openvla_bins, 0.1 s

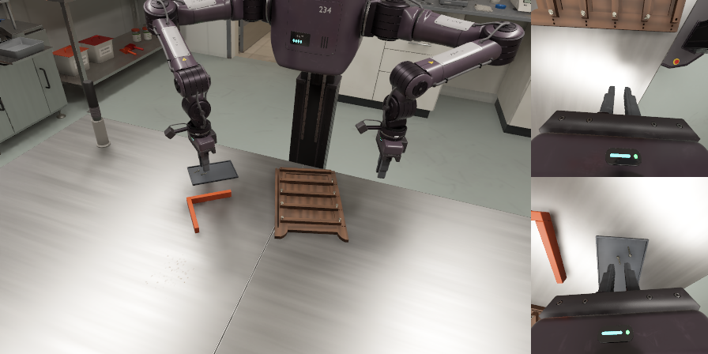R -193 -38 1183, 1 77 64, -48 -56 68, 17. L 336 -16 1088, -4 80 60, 7 -60 80, 16. Base. Camera 1490, 4 -80 -60

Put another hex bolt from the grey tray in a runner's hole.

128 127 127 129 122 121 32 128 128 128 128 128 128 37 128 128 128
